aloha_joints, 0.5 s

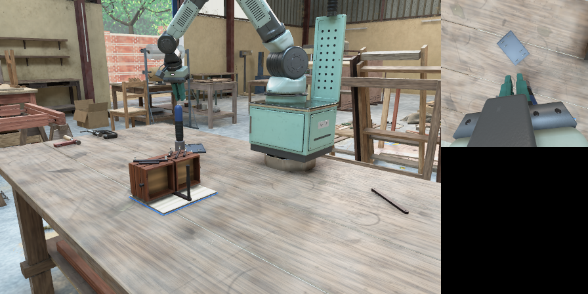R joints 23 31 -33 113 -5 44 105, 219 -389 250, -31 -14 -94, -43 90 1, 12. Camera 1030 668 389, -68 -69 -26, -71 70 -1
[0.396, 0.546, -0.575, 1.980, -0.080, 0.774, 1.836, 0.13]

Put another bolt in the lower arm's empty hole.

[0.554, 0.834, -0.637, 1.798, 0.130, 0.898, 2.084, 0.13]
